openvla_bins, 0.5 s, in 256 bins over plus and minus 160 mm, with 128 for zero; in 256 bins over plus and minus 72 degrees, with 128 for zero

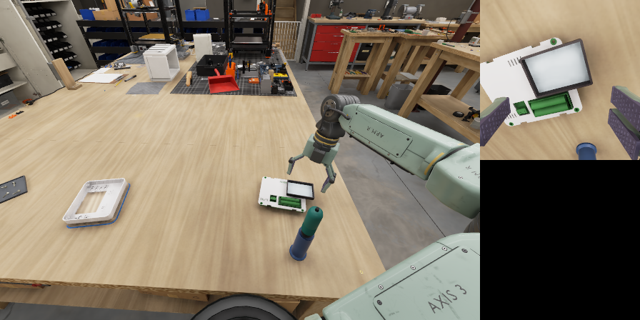R 218 64 636, -14 79 59, 85 40 -33, 106. Base. Camera 567, 0 -75 -66

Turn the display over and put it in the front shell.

127 122 132 137 114 101 226 128 128 128
